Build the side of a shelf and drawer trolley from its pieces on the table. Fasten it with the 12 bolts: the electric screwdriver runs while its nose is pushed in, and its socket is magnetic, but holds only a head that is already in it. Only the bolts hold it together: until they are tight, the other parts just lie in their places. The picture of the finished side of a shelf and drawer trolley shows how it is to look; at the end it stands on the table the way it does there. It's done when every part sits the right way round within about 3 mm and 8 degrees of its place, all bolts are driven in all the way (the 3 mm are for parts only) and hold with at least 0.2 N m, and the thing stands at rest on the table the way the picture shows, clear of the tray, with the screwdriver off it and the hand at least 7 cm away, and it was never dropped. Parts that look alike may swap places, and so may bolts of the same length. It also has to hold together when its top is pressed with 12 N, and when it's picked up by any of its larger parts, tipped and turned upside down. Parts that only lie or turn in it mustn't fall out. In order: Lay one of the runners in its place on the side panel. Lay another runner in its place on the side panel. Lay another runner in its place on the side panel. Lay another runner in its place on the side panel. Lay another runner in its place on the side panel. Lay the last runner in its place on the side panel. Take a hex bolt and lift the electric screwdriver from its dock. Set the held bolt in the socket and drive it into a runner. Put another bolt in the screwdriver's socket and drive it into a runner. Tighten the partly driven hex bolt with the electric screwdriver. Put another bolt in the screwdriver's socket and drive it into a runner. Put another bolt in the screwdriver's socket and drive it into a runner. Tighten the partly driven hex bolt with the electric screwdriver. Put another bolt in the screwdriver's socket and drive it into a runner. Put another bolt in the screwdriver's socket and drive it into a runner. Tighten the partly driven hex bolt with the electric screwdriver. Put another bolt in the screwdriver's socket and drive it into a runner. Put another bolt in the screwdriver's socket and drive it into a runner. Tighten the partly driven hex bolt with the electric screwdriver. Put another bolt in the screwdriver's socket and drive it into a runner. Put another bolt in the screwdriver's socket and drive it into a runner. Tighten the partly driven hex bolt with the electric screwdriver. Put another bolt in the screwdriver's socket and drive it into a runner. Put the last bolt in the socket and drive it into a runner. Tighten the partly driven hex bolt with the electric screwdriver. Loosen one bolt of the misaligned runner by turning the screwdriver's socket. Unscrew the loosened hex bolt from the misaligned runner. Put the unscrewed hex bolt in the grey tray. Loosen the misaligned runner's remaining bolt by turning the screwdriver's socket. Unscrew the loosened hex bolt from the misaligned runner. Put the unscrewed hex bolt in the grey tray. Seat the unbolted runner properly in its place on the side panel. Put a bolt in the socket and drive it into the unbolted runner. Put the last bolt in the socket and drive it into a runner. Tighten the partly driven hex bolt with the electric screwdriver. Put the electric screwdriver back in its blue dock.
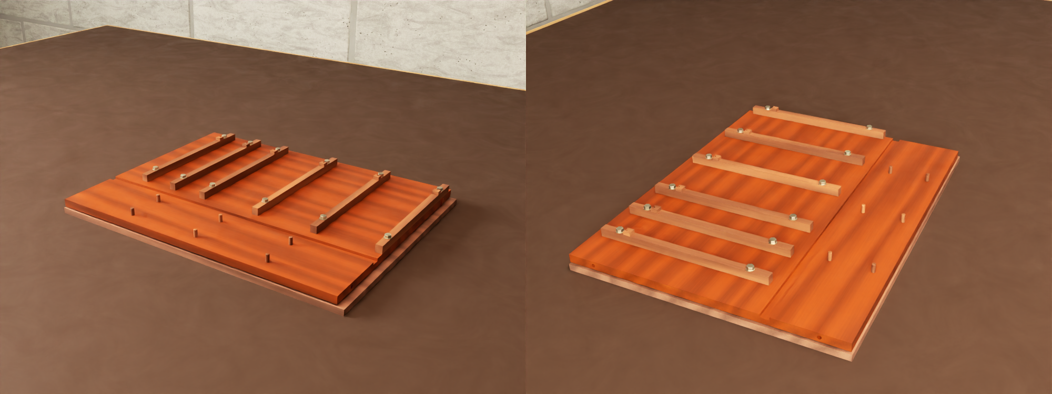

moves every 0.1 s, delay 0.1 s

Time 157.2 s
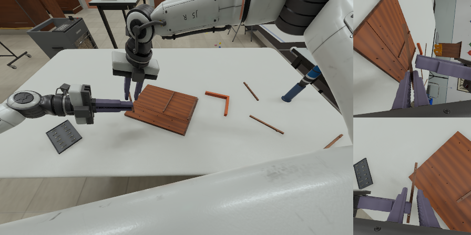C555 R451590334460592503586536535024e552513314 L455590322586539534529409530007e370554232 E488555

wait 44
R499502500
R498505501499500500500
R497507501
R497506501499500500500
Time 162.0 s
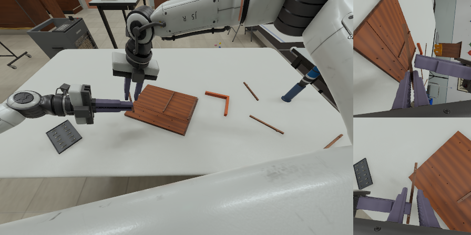C555 R450591334460592503586537535024e551514314 L455590322586539534529409530007e370554232 E488555

R498505500
hold
hold
R500500500500500500476
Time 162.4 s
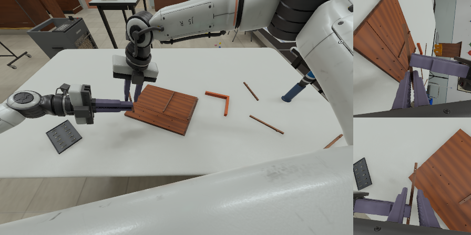C555 R449593334460592502586537535024e550515314 L455590322586539534529409530007e370554232 E488555

hold
hold
hold
hold
hold
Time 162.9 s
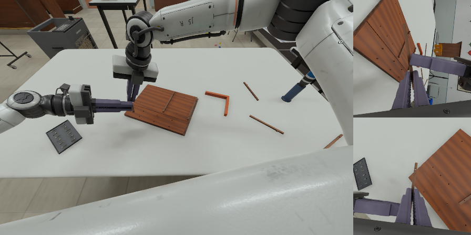C555 R449593334460592502586537535006e550515314 L455590322586539534529409530007e370554232 E488555

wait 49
L500500500500500500519
hold
hold
hold
hold
hold
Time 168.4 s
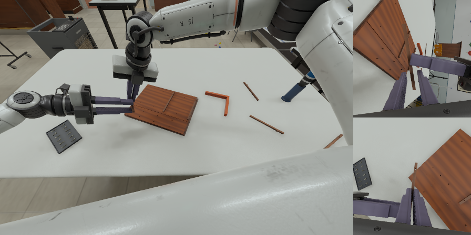C555 R449593334460592502586537535006e550515314 L455590322586539534529409530026e370554232 E488555

hold
L496498498
L490496495e499503492
L485493493
R501500501500501500500 L484493493e498502488
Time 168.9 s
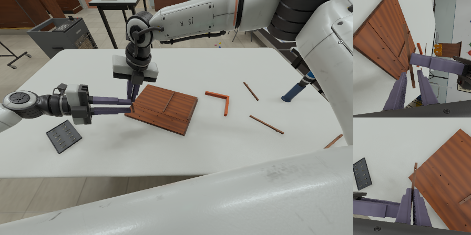C555 R449593334460592502586537535006e550515314 L453589321586539534529409530026e370554230 E488555

R503502504500503499500 L488498496
R505504508501505497500 L493503498
R509508512501508494500 L497502499
R512510515501510492500
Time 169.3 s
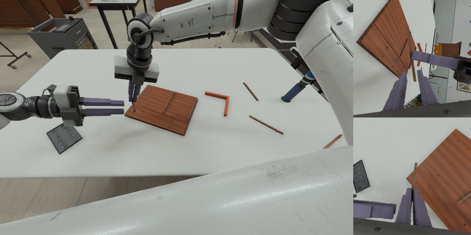C555 R450594336462592504588535531006e550515314 L448589319586539534529409530026e369555226 E488555

R514512517502512491500 L500500500
R515513520503514491500
R515512520503514491500
R516511519503514491500
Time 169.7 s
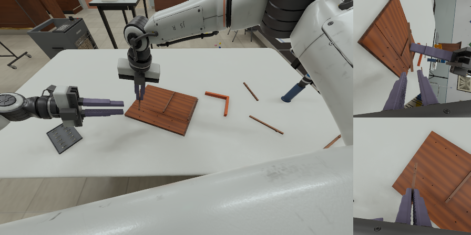C555 R457600344476596512596523515006e544513313 L447589318586539534529409530026e369555226 E488555

R516511520504515492500
R516512520505514492500
R515511519505514492500
R514510519506514492500
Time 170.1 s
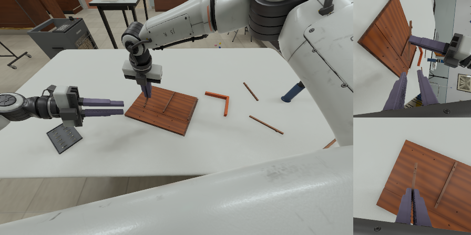C555 R464605354492597521599510494006e537514311 L447589318586539534529409530026e369555226 E488555

R515510519506513493500
R514513517505512494500e489515500
R511518512504509496500e494521503
R507521507503506497500e497522503
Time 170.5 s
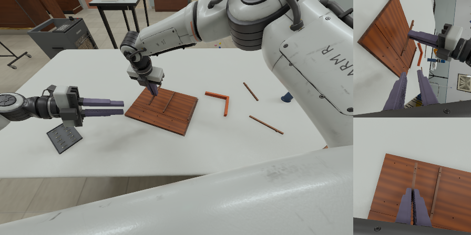C555 R471610362507595529597501474006e531519310 L447589318586539534529409530026e369555226 E488555

R503519504502503498500e499520503
R501515502 Le501503500
R500509500
hold
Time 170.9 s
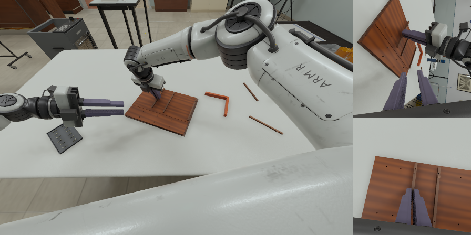C555 R473618364511594531595499468006e529527311 L447589318586539534529409530026e369556226 E488555

hold
hold
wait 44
R500501500
R499502500500501500500
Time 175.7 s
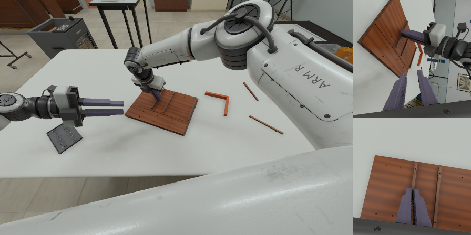C555 R473619364511594532595499469006e529528311 L447589318586539534529409530026e370556226 E488555

R499503500
hold
R500501500
hold
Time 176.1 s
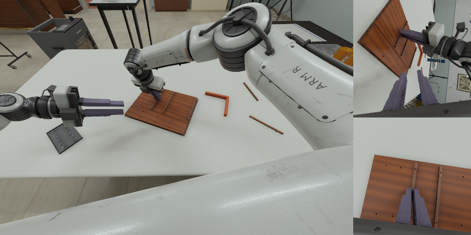C555 R473620364512594531595499468006e529528311 L447589318586539534529409530026e369556226 E488555

R501501500
hold
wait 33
R499501501500500500515
hold
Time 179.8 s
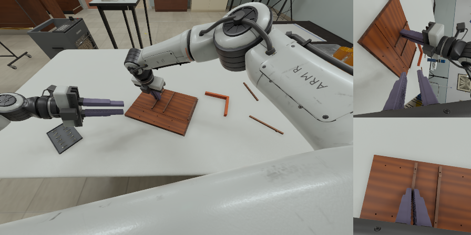C555 R473620364512594531595499468006e529528311 L447589318586539534529409530026e369556226 E488555

R500501500
hold
hold
hold
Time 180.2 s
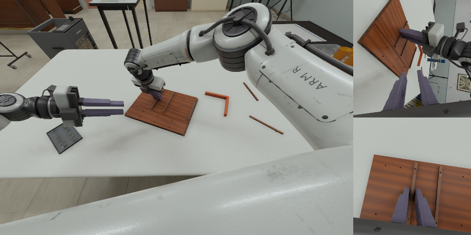C555 R473620364512594531595499468021e529528311 L447589318586539534529409530026e370556226 E488555

R499495500
R499487500
R504480501
R513475501499499500500
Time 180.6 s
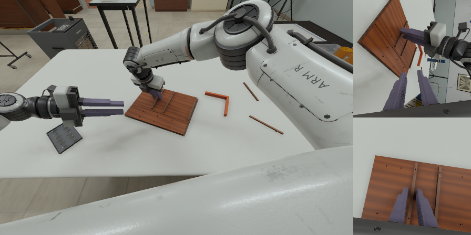C555 R472617364512594532595499468021e529527311 L447589318586539534529409530026e370556226 E488555

R525480502497497500500
R540492503496495499500
R548500503496495499500
R550501504496495500500
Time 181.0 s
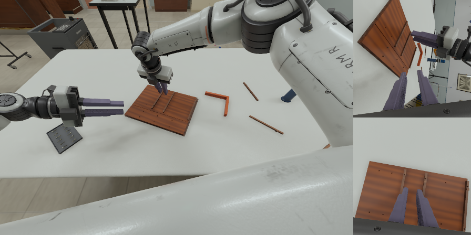C555 R484610365511595529596498472021e541519314 L447589318586539534529409530026e370556226 E488555

R551500504495494500504
R552501503495494499500
R552501502496494499500
R552501502496495500500
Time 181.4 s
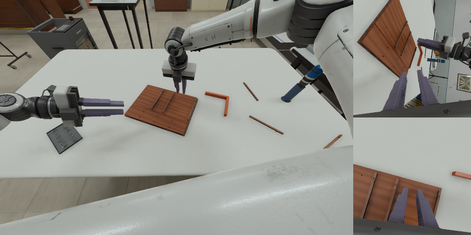C555 R506610367509597524598496481021e562517315 L447589318586539534529409530026e369556226 E488555

R552502503495495500500
R551503503495494500500
R551503503496494500500
R551502503496495500500
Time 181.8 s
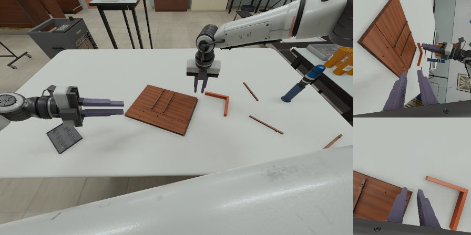C555 R529611369507598518599495490025e582518312 L447589318586539534529409530026e370556226 E488555

R551501503496495500500
R552502503496494500500
R552502503496494500500
R551502504496494500500
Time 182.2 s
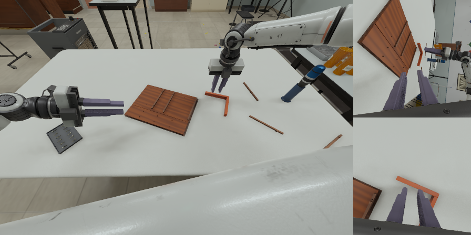C555 R552612371505599513600495500025e598521307 L447589318586539534529409530026e370556226 E488555

R551502504496494500500
R552502503496494500500
R551502503497494500500
R550501504497494500500
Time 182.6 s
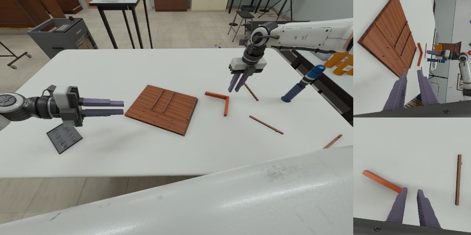C555 R575613373503600507600496509025e607525301 L447589318586539534529409530026e370556226 E488555

R549501504496494501504
R550501502496495501500
R545506501497495500500
R534513502498496500500
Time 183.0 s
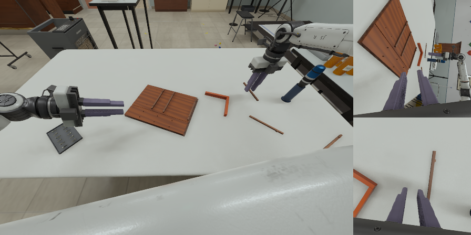C555 R597614375501600502598499518025e611529299 L447589318586539534529409530026e370556226 E488555

R521518502499497500497
R509518501
R503512500
R500505501
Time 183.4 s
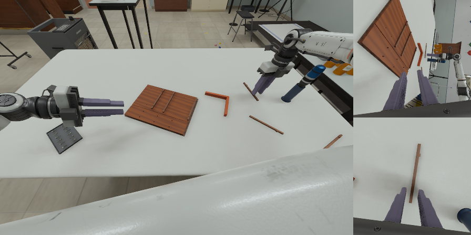C555 R607621375500600500597500522029e610533301 L447589318586539534529409530026e369556226 E488555

R500501501
hold
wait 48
E498499
E487491
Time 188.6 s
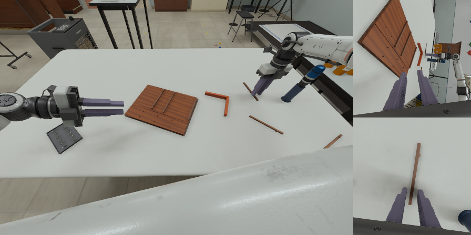C555 R607622375501600500597499522026e610534301 L447589318586539534529409530026e370556226 E488555

E472482
E465478
E474484
hold
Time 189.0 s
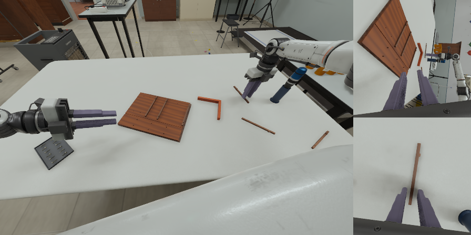C552 R594623384501600500595499531026e603535310 L440590313582539542526409533026e371557213 E483552

hold
hold
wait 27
R500501500
R500505500
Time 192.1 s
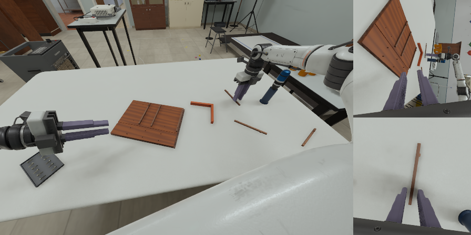C550 R586624388501600500594499535026e599536314 L436590309580539545525409534026e372558207 E480550

R500508499
R500508499
R500506499
R500503500
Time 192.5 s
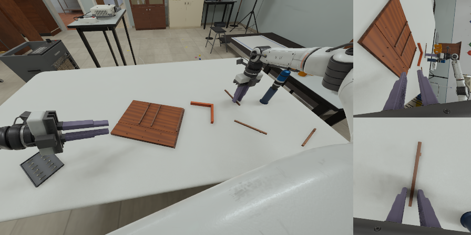C550 R586626387501600500594499535026e599537314 L436590309580539545525409534026e372558207 E480550

R500501500
hold
R500500500500500500474
hold
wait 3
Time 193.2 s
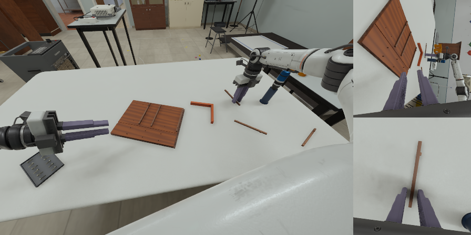C550 R586627387501600500593499535026e599537314 L436590309580539545525409534026e372558207 E480550

hold
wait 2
R500499500
R500497500
R500495500
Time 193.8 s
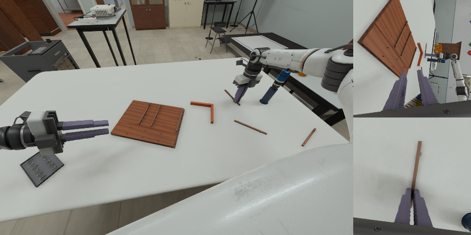C550 R586627387501600500593499535007e599537314 L436590309580539545525409534026e372558207 E480550

R500493500
R500493500
hold
hold
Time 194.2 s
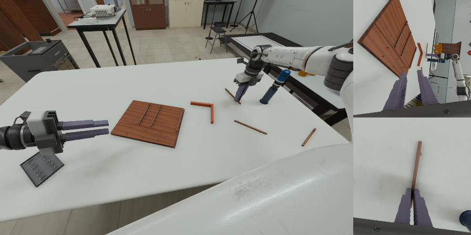C550 R586624387501600500594499535007e599536314 L436590309580539545525409534026e372558207 E480550

hold
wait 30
R500497500 L502500499499501500500
R500490500 L508501497497502501500
R498481499499501500500e500488499 L514501494495503502500
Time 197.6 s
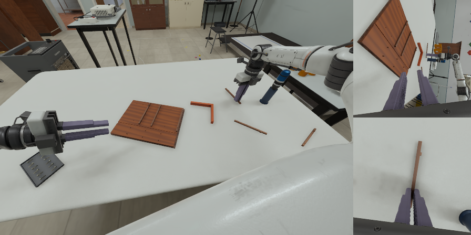C550 R586624387501600500593499535007e599536314 L436590309580539545525410534026e372558207 E480550

R495471496498502500500 L521501491492505503500
R488468492497505501500 L527502489490506504500
R477477487495511501500 L530503487488507505500
R468486483493515501500 L531503486487507507500
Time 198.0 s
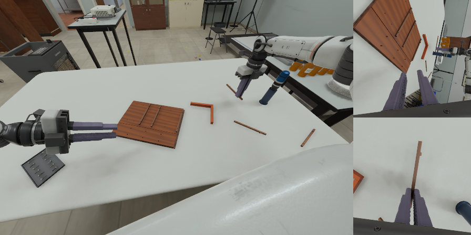C550 R584614386500600498595500532007e601531313 L445592306581547534531415543026e372557212 E480550

R464492481492515502500 L530503486488506508500
R464494480491515502500 L528503486488505509500
R464495480491516501500 L526502487489504510500
R464495479492516500500 L523502489490503512500
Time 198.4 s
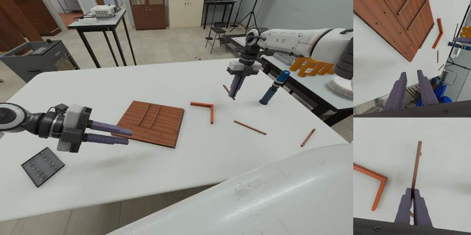C550 R569609377497599487600504509007e598529314 L459593301578561516545429554026e373555224 E480550

R464495478492515500500e490494504 L520502490491501513500e508483530
R464494479491515500500 L518502491492499514500
R464493479491516499500 L515502494494498515500
R464493478491515499500 L513502497496497515500
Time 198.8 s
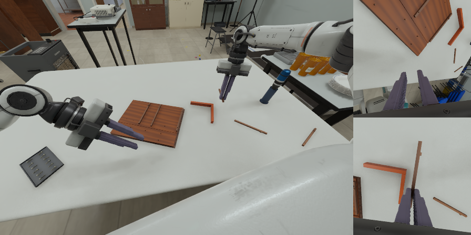C550 R554605368493597476599503484007e593525316 L469592297564577505558448563026e377547237 E480550

R464494478490515498500 L511502499498495515500
R463495478490515498500 L509502502500494514500
R463495479491515498500 L507502504502493514500
R463494480491514497500 L507502506503492513500
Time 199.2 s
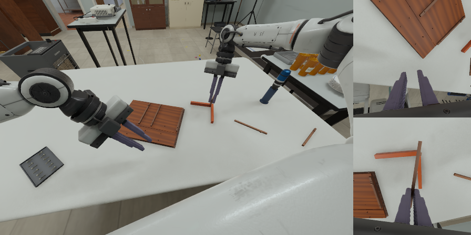C550 R538603357489593464592496461007e588524318 L474594296545589505563464569026e383539248 E480550

R463493480490514496500e481496507 L507501508505491512500
R464493480490514496500 L507501510507490511503
R465494480490514496500 L508501510508490509500
R465494480490514496500 L508500511509489508500
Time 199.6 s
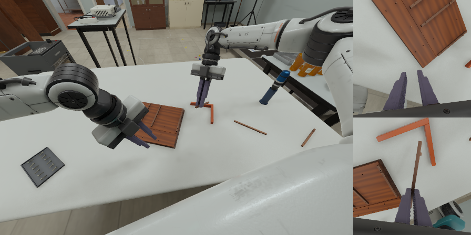C550 R523602348486588454581483444007e580524321 L478596300525595517560471575026e391532258 E480550

R464493480490514495500 L507499512510489506500
R464493479489513495500 L508497512511490505503
R464493479489513495500e479499503 L509496511512490504496
R465494480490513494500 L512494511512490502500e521489512
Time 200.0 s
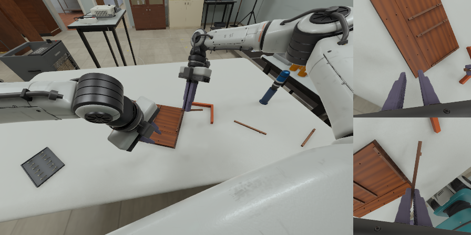C550 R507599338482581444566467432007e572525323 L481595305511594534550466579029e400527265 E480550

R464493481490512493500 L512493511512490500500
R465494481489511494500 L512491511513490499506
R468495483490510494500 L512491510514491498500
R473495486492509495500 L512491510513492498500
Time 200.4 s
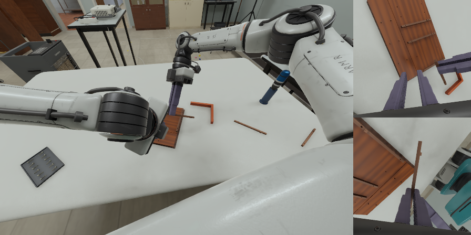C550 R492596328479573435548450428007e561525324 L487592310503585552538451578025e409523270 E480550

R480497490494507496500 L511492510512492497500
R488498494496504498500 L511494511512493497500
R495499497 L509500512510495497500
L506505514506497498503
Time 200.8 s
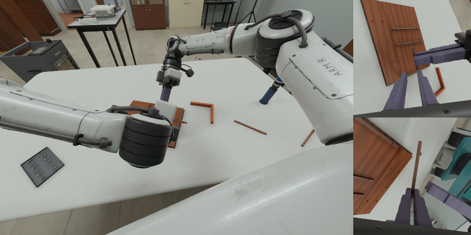C550 R483594323477568431537440429007e555526324 L492589314499574568527435571025e418524274 E480550

L503509513503499499500
L501509509501500500496
L500505504
L500501501500500500500
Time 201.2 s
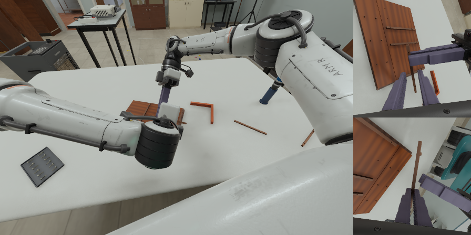C550 R483594322477568431537440429007e555526324 L493592320498569572524430568028e420527276 E480550

hold
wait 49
L500501501
L500503503501500500500
L500504504
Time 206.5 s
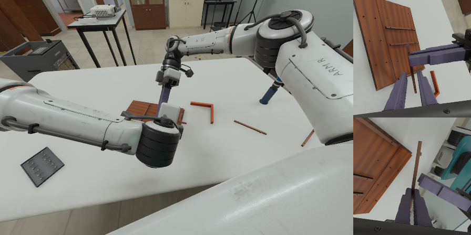C550 R483594322477568431537440429007e555526324 L493592320498569572524430568024e420527276 E480550

L500504504
L500503504
L500501502501500501500
hold
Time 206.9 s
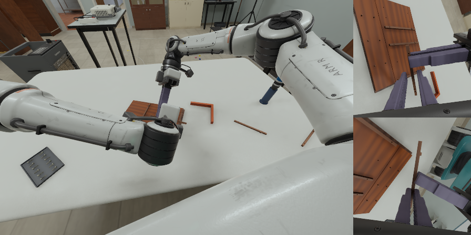C550 R483594322477568431537440429007e555526324 L493594322498569573524430567024e420528276 E480550

L500500500500500500500
L499500500500500500476
hold
hold
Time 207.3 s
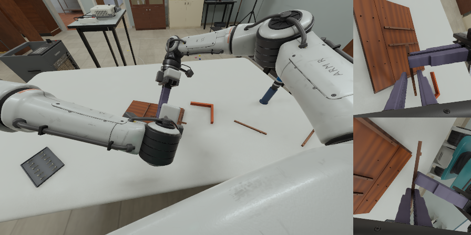C550 R483594322477568431537440429007e555526324 L493594322497568573525430567024e421528276 E480550

hold
hold
hold
hold
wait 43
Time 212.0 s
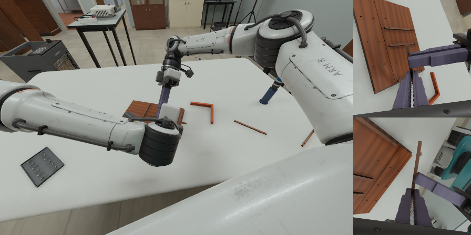C550 R483594322477568431537440429007e555526324 L493594322497568573525430567005e421528276 E480550

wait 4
R500500500500500499519
hold
R500500500500500500500
hold
R500500501
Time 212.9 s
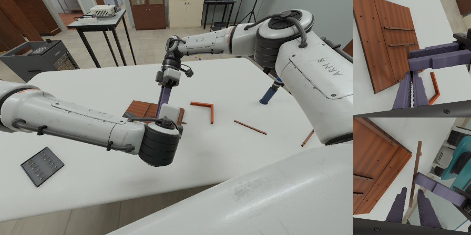C550 R483594322477568431537440429026e555526324 L493594322497568573525430567005e421528276 E480550

R502495505
R505490509
R516490513502502498500
R530493514504504495500
